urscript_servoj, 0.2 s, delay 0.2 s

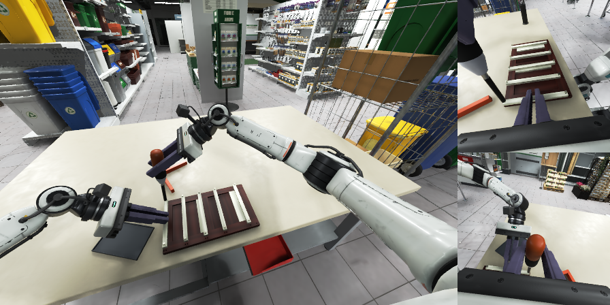R joints 69 17 -60 74 -77 63 -48, 545 105 194, 0 84 -54, 100 1 1, 36. L joints 53 51 -66 93 -70 59 -66, 469 109 38, 1 -75 -66, -100 -1 0, 8. Torso joints 297. Base. Head -16 38. Camera 153 -24 519, 76 -22 -61, -27 -96 0
servoj([1.2037, 0.2975, -1.0461, 1.2848, -1.3428, 1.0951, -0.8337]) # right
rq_move(184) # right
servoj([0.9192, 0.8956, -1.1484, 1.6288, -1.2164, 1.0233, -1.1508]) # left
rq_move(239) # left
set_torso([0.297])
set_base([0.000, 0.000, 0.0000])
set_head([-0.2780, 0.6622])

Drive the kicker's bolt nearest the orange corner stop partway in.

servoj([1.2510, 0.2583, -1.0805, 1.2549, -1.3743, 1.1143, -0.7892]) # right
rq_move(255) # right
servoj([0.9179, 0.8930, -1.1517, 1.6260, -1.2206, 1.0228, -1.1510]) # left
rq_move(237) # left
set_base([0.000, 0.000, -0.0002])
set_head([-0.2758, 0.6622])
